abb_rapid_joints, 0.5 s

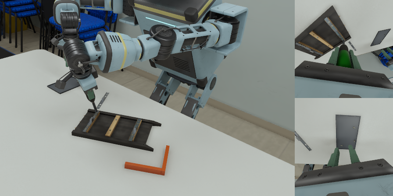R joints 117 66 -93 124 -94 86 -138, 424 -300 863, 0 0 -100, 27 -96 0, 30. L joints 117 -11 -72 14 95 -108 9, 597 11 912, -42 -22 -88, -25 -90 34, 31. Torso joints 371. Base. Camera 1243 747 1461, -70 -51 -50, -62 78 8
T_ROB_R: MoveAbsJ [117.5,65.8,-93.2,123.6,-93.9,85.9,-137.9], vmax, fine, tool0;
T_ROB_R: g_MoveTo 29.7;
T_ROB_L: MoveAbsJ [117.0,-11.4,-72.4,13.6,94.8,-108.2,9.1], vmax, fine, tool0;
T_ROB_L: g_MoveTo 30.6;
Set_torso [370.7];
Set_base [0.0,0.0,0.0];

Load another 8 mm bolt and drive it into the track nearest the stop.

T_ROB_R: MoveAbsJ [117.9,65.9,-92.9,123.8,-93.6,86.2,-137.8], vmax, fine, tool0;
T_ROB_R: g_MoveTo 29.1;
T_ROB_L: MoveAbsJ [121.5,1.9,-84.1,49.6,103.0,-99.6,30.3], vmax, fine, tool0;
T_ROB_L: g_MoveTo 0.0;
Set_torso [367.8];
